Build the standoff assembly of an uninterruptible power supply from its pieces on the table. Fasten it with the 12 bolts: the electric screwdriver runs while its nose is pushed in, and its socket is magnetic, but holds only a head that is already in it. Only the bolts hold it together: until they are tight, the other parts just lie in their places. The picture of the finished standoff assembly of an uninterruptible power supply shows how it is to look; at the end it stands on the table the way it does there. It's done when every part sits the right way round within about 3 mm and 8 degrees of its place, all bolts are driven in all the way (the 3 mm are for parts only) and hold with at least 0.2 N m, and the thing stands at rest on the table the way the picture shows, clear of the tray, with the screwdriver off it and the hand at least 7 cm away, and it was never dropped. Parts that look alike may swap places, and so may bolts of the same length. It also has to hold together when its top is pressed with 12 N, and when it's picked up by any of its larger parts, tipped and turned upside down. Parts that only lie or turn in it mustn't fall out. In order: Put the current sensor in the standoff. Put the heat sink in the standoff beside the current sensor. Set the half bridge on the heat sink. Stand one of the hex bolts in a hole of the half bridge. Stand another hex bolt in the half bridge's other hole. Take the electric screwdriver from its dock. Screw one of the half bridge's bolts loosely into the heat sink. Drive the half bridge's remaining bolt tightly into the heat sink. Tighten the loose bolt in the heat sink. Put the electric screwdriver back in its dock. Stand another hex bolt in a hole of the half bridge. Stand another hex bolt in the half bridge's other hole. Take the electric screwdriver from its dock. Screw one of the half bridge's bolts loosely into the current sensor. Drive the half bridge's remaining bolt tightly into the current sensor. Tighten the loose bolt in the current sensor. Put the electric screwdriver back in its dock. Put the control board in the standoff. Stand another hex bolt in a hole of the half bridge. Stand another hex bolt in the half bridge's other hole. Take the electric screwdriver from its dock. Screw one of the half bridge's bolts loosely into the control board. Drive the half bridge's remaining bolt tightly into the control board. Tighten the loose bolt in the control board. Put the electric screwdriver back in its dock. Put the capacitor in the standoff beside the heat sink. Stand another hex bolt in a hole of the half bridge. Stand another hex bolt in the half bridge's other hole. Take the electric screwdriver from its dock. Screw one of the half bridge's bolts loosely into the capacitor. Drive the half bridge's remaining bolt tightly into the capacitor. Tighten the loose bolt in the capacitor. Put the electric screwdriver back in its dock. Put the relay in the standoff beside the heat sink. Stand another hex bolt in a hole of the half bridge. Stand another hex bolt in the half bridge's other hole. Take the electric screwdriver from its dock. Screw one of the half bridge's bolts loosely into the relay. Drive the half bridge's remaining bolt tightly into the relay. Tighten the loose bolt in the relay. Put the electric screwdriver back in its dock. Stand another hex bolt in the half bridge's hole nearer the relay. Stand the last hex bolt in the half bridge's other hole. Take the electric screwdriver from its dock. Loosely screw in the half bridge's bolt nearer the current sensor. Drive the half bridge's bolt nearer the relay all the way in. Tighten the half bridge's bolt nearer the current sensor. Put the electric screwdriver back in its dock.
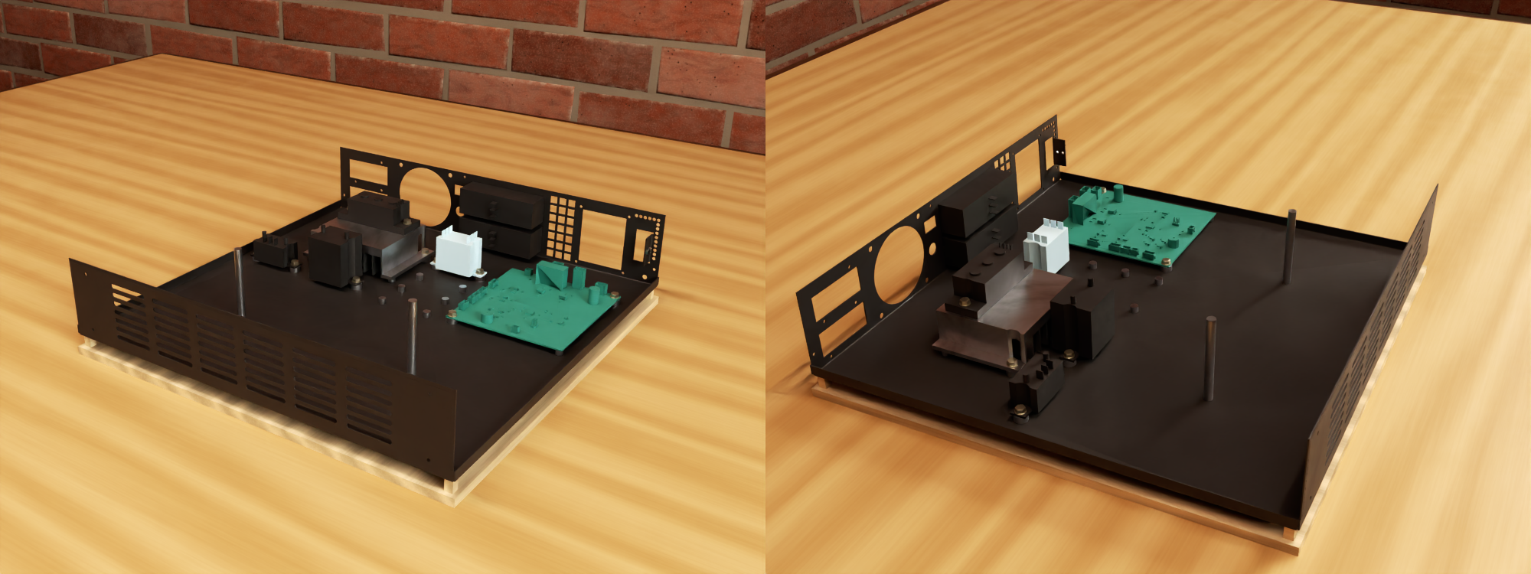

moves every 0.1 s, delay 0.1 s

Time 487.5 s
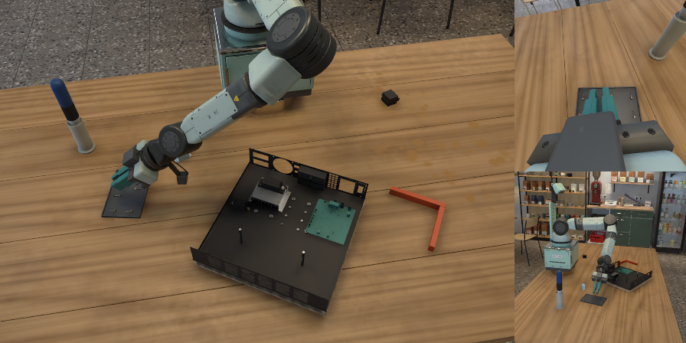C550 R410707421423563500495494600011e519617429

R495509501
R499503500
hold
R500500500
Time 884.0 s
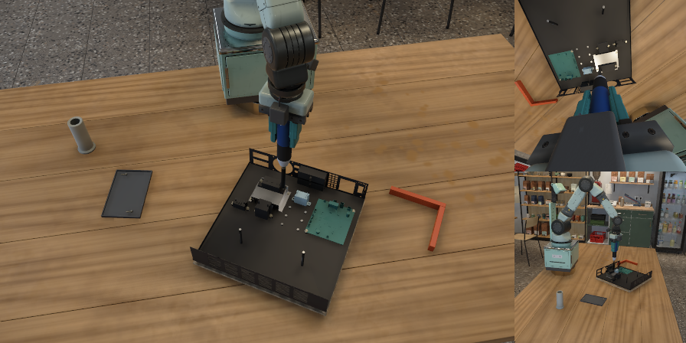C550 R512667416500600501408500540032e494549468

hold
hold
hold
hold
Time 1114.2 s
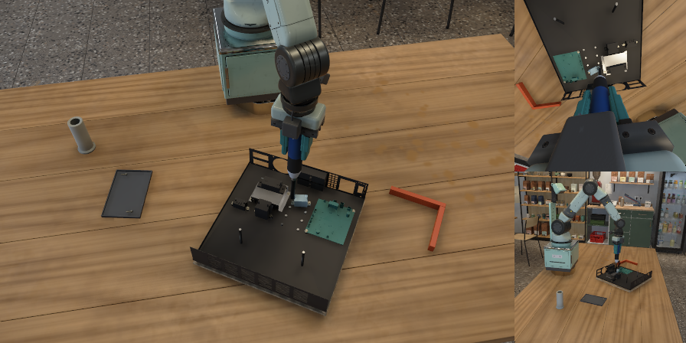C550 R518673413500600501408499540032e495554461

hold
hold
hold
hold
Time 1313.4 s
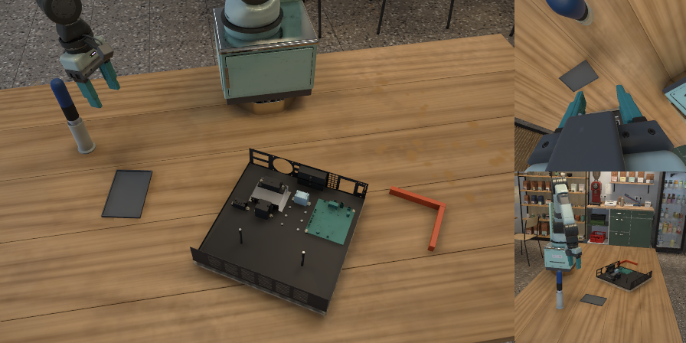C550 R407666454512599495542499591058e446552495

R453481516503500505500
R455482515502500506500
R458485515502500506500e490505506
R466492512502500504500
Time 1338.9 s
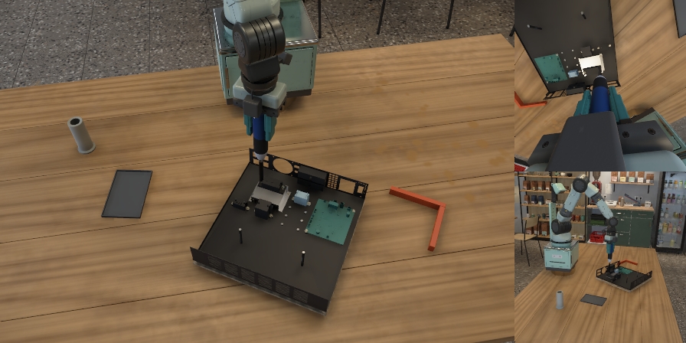C550 R500668422500600501408500540032e479548472

hold
hold
hold
hold
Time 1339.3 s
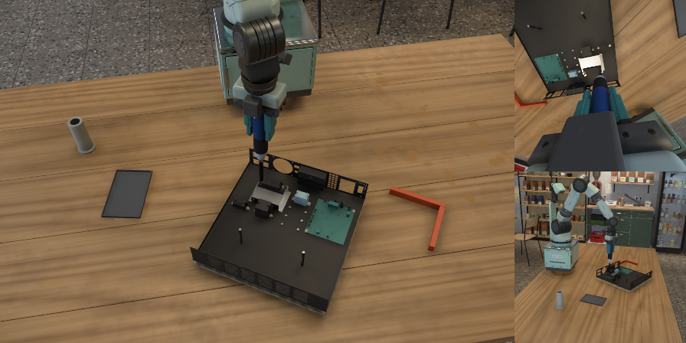C550 R500668422500600501408499540032e479548472

R500500500
R499501500500499500500
R499501501500489500500
R498501501500477500500
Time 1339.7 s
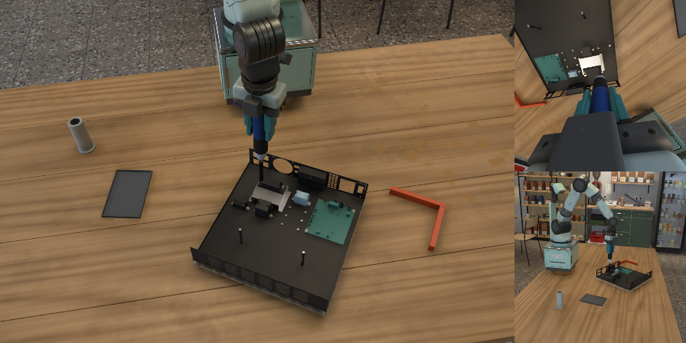C550 R499668422500600501408500539032e478548472

R499501502500471501500
R500502502500470501500
R502501501500470500500
R503501500501470500500
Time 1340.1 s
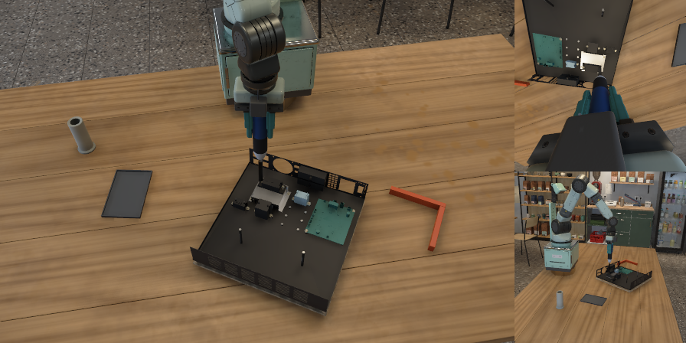C550 R499668422499600500400499500032e476549472

R502501498501469500500e487507494
R501501498500470500500
R499501497500470499500
R498501497500470499500
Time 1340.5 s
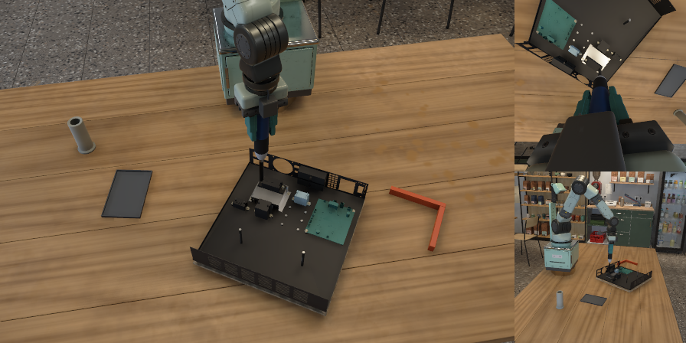C550 R500668422499600501410499456032e471551470

R497501498499470499500
R497501500498471500500
R498501501499470500500e487506499
R499501502500470500500
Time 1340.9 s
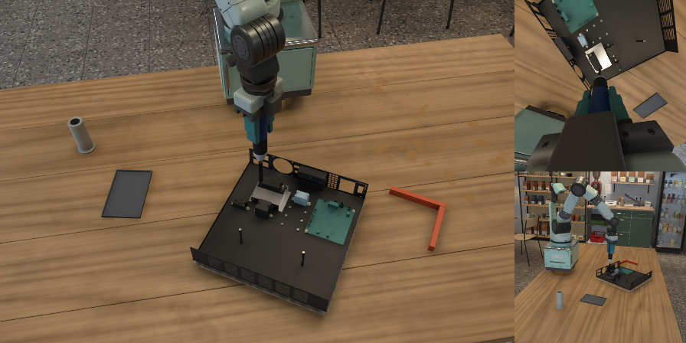C550 R499668421500600500438500421032e466553470

R501501502500470500500
R502501501500472501500
R502501500500482500500
R500501500500493500500
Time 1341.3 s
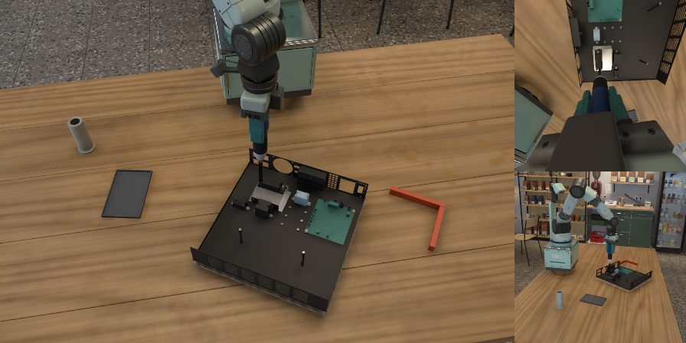C550 R499668422499600500479500402032e461555470

hold
hold
R500501500
R500501500500499500500
R499502501500493500500
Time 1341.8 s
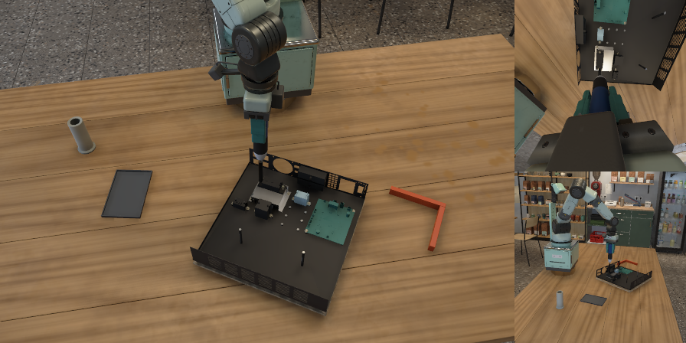C550 R499668421499600500486500401032e460556469

R498502501500486500500e489506499
R499501502501483500500
R500501502501483500500
R502502502500483500500
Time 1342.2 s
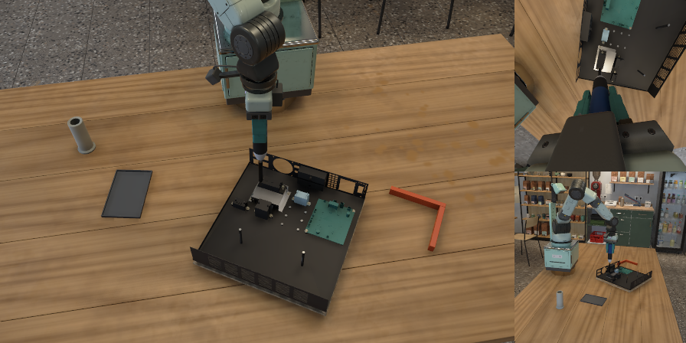C550 R499668422500600500503500400032e457558469

R503502500500482500500
R503501498501482500500
R502501497501483500500
R500501497500482499500
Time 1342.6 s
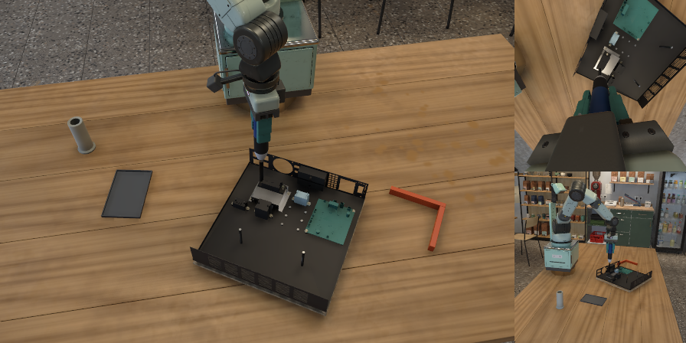C550 R500668422499600500529501404032e455560468

R498501497499482499500
R497501498499483499500
R497501500499482499500
R497501502499482500500
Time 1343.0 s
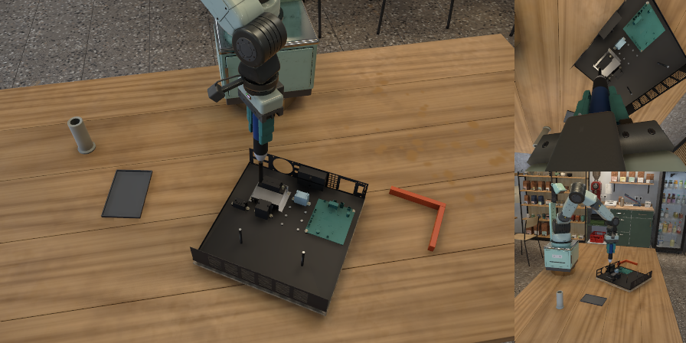C550 R499668421499600500554501416032e452562467

R499501503500482500500e491507499
R501501502500483500500
R502501500500484501500
R502501500500490500500
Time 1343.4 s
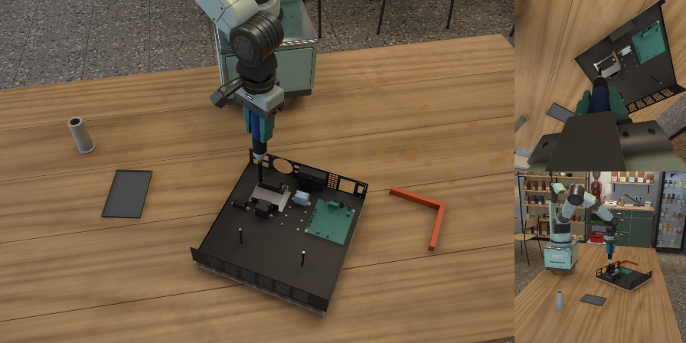C550 R499668422500600499574500433032e448565468

hold
hold
hold
hold
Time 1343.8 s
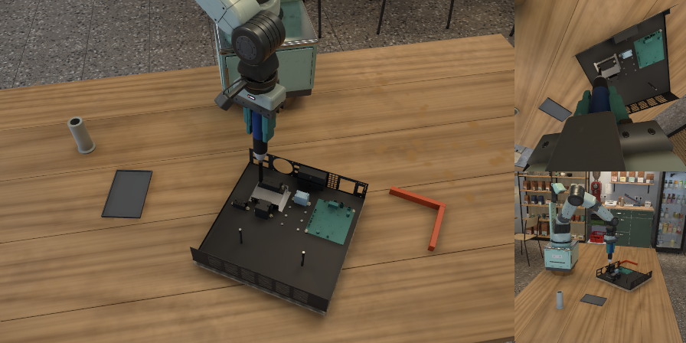C550 R499668421499600499580500440032e448565467

hold
R500499500
R500496500
R501494500
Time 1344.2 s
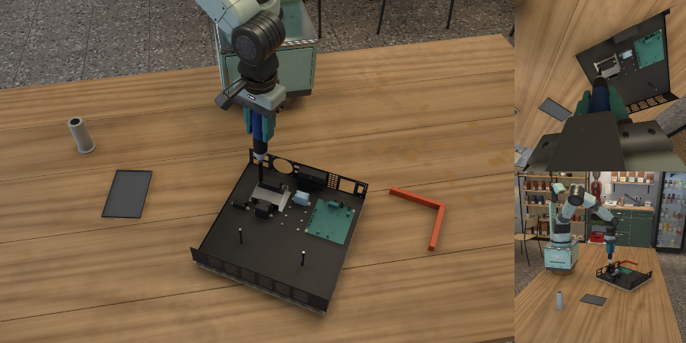C550 R499668422499600499580500440032e447565467

R500492500
R498493500500499500500
R497494501500503500500
R498496501500516500500
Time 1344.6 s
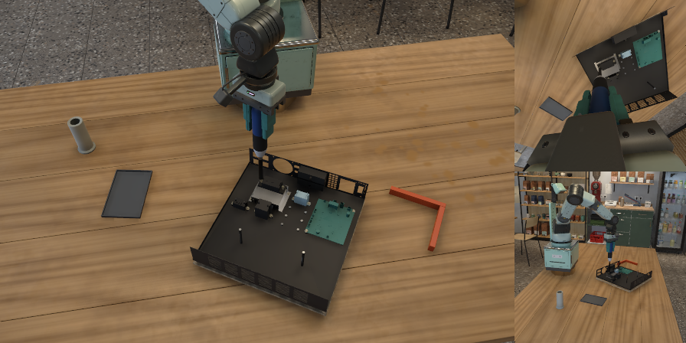C550 R499665422500600500580500441032e447564469

R499498500500529500500e510491503
R500499500500534500500
R500498500500535500500
R499498500500534500500
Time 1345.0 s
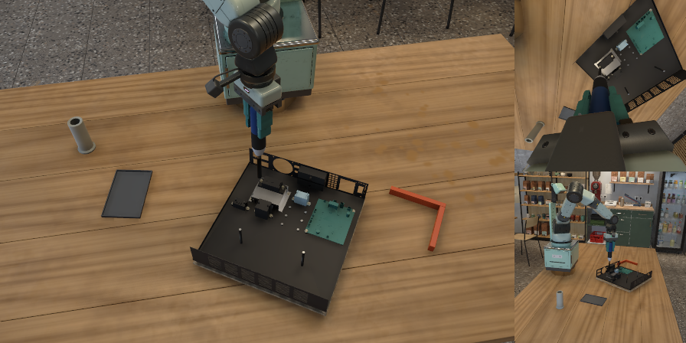C550 R498664422500600499554500416032e451560471

R499499499500534500500
R499499500500535500500
R500498500501534500500e513492502
R500498500500535500500
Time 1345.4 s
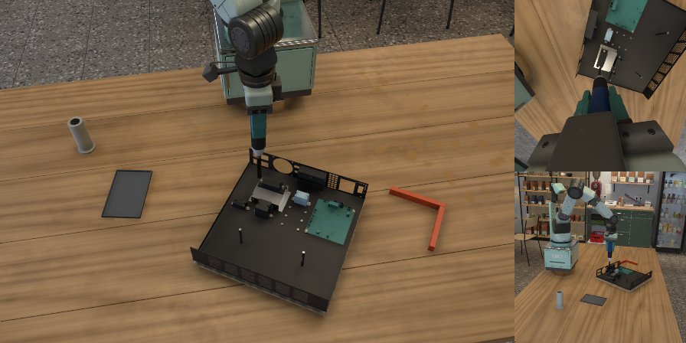C550 R498664422499600500504500400032e458555472

R499499500500535500500
R499499500500534500500
R499498500500534500500e511495501
R500498500500534500500
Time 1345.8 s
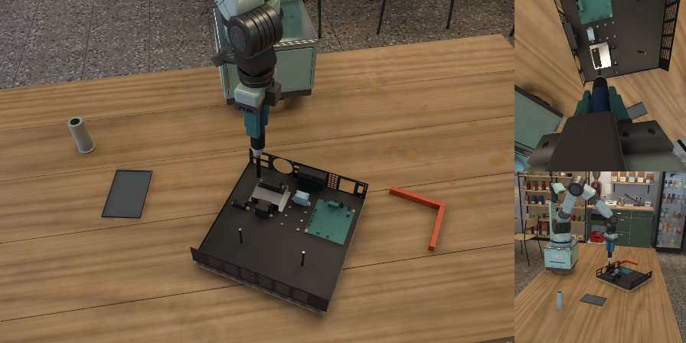C550 R498664422499600500452500412032e464552473

R500499500500534500500
R499499500500535500500
R499499500500535500500
R499498500500534500500
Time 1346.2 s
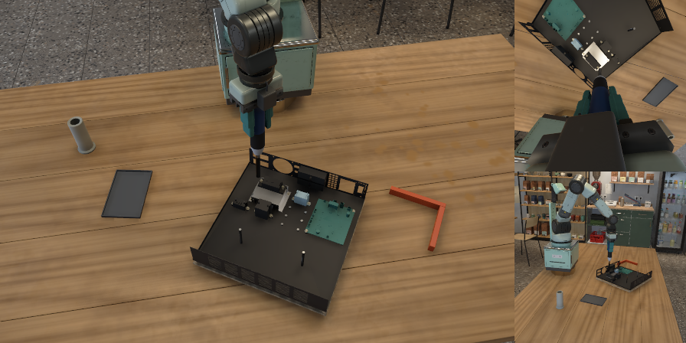C550 R498664422499600500418500442032e469549474

R500498499500534500500
R500499499500534500500
R500499500500534500500e508498501
R499498500500534500500
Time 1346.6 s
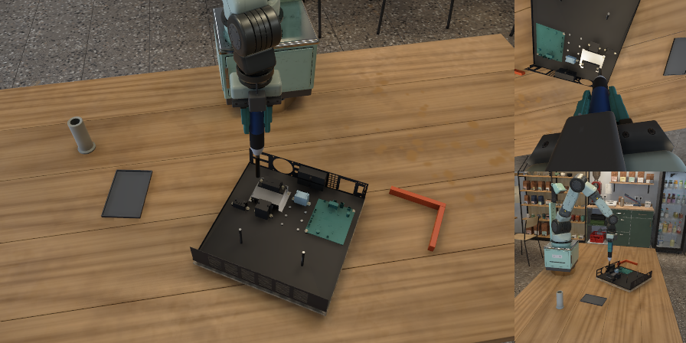C550 R497664422500600501400500498032e475547475

R499499500500532500500
R500499500500518500500
hold
hold
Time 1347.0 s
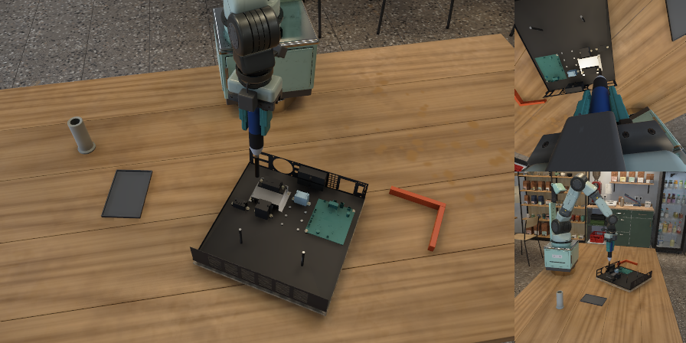C550 R497664422500600501408499538032e478547475

R500499500500500500500
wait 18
R501501500
R502503500
R503503501
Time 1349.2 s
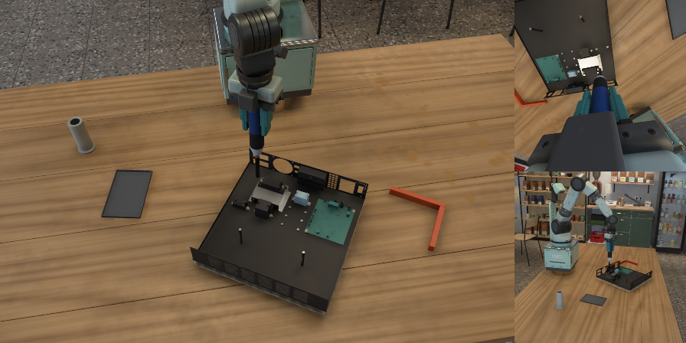C550 R498664422500600501408499540032e478547475

R503502501
R503503501
R502503501
R501502500
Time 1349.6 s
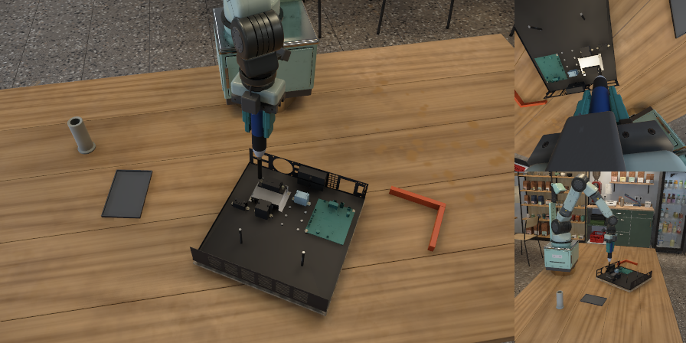C550 R499666422500600501408499540032e479547474

R501502499
R501501499
R501501500
R501501500
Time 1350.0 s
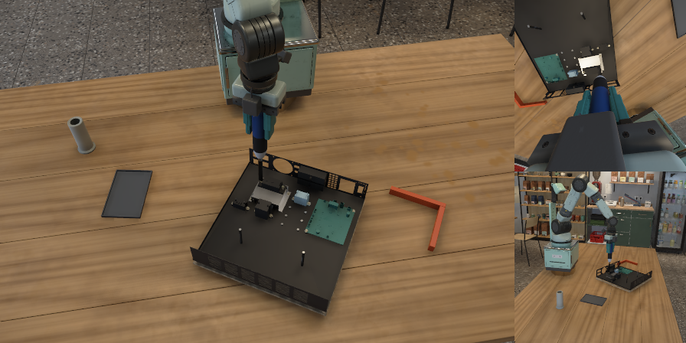C550 R499667422500600501408499540032e479548472

hold
R501500500
hold
R500500500
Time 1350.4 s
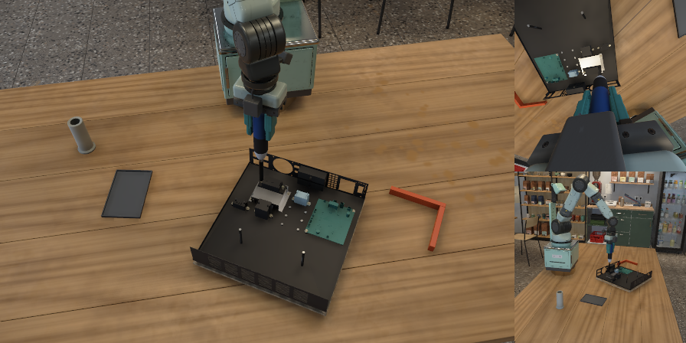C550 R500668422500600501408499540032e479548472

R499501500
R500501500
R500500500
R500500500
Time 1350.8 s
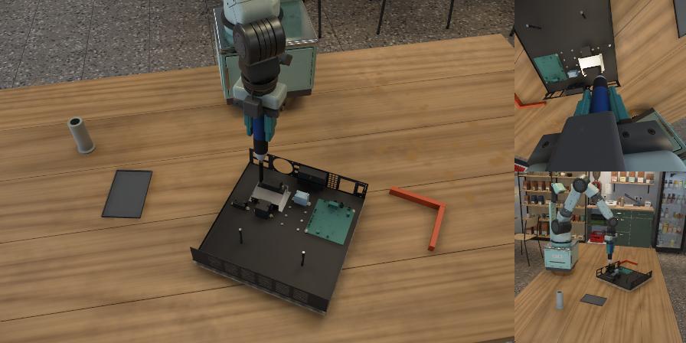C550 R500668422500600501408499540032e479548471

R500501500
R500499500
hold
hold
hold
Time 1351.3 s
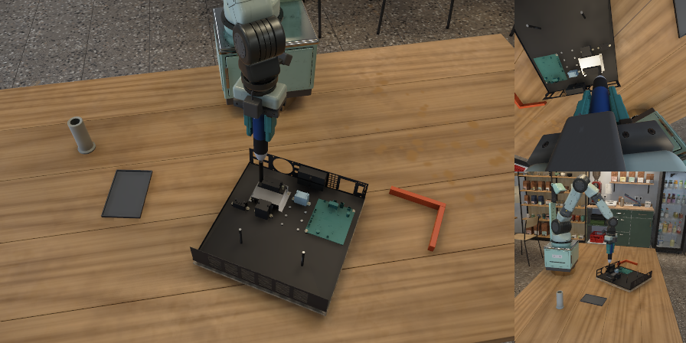C550 R500668422500600501408499540032e479548471

hold
hold
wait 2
R500500500
R500500500500497500500
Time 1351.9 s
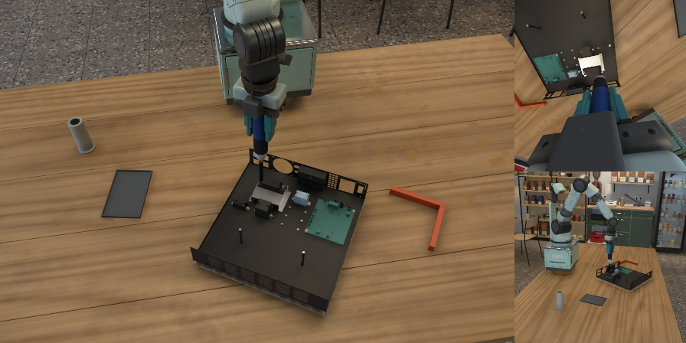C550 R500668422500600501408499540032e479548471

R500500500500487500500
R500500500500478500500
R500500500500471500500
R500500500500467500500
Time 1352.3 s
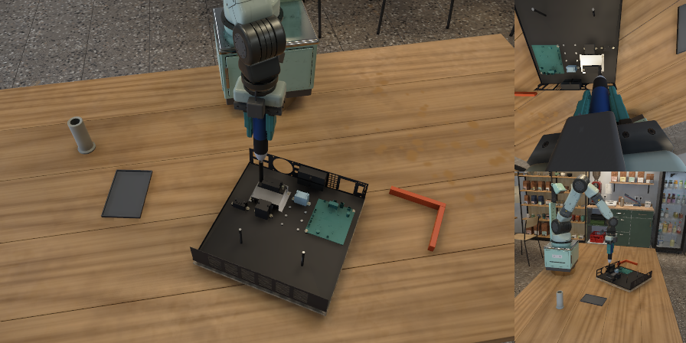C550 R500668422499600501401499517032e477549471

R500500499500463500500
R500500499500460500500e484506497
R500500500500458500500
R500500500499463500500
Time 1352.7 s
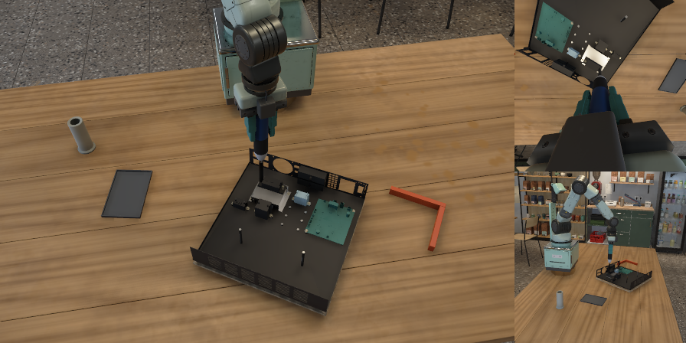C550 R500668422499600501408500460032e472551470

R500500500499480500500
hold
hold
hold
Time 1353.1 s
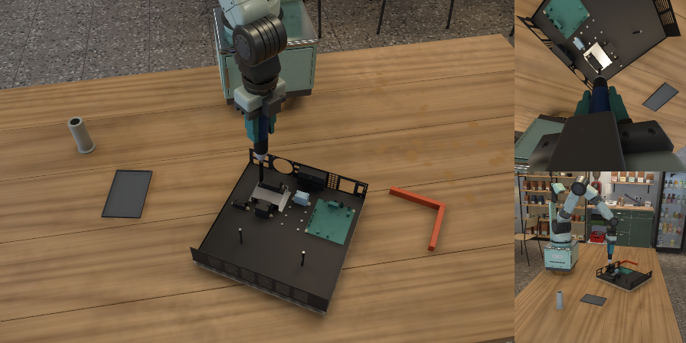C550 R500668422499600501422500438032e469552470

hold
hold
R500499499
hold
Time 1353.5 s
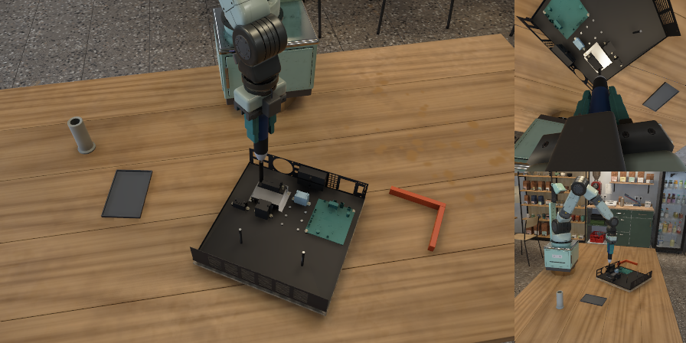C550 R500668422499600501421500438032e469552470

hold
hold
hold
hold
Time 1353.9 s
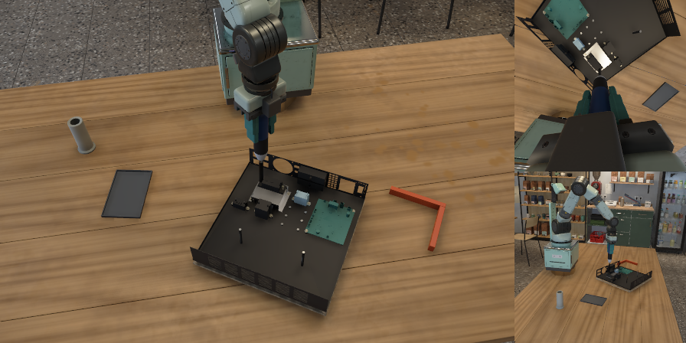C550 R500668422499600501421500438032e469552470

hold
R500500500
R500501500
R500502500
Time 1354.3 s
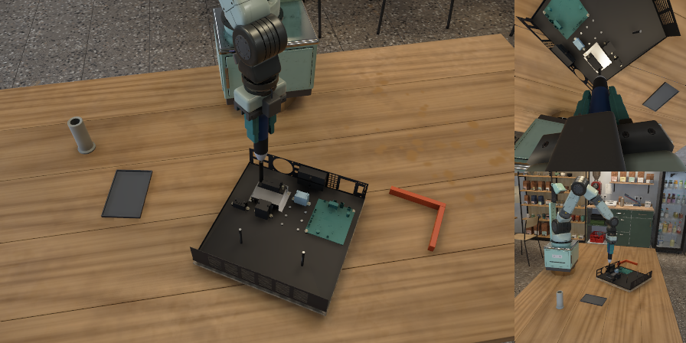C550 R500668422499600501421500438032e469552470

R500503499
R500504500
hold
hold
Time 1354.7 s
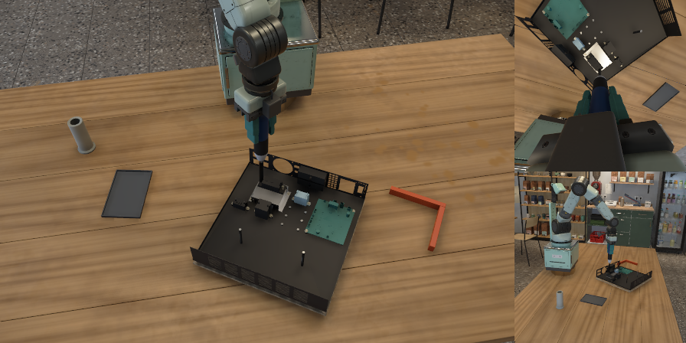C550 R500669422499600501421500438032e469552470

hold
hold
hold
hold
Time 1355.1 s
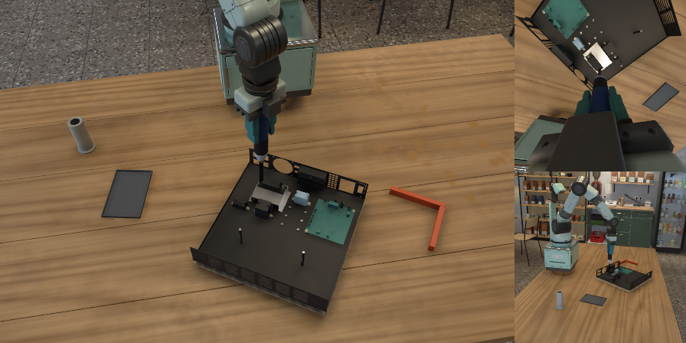C550 R500669422499600501421500438032e469552470

hold
hold
hold
R500501499
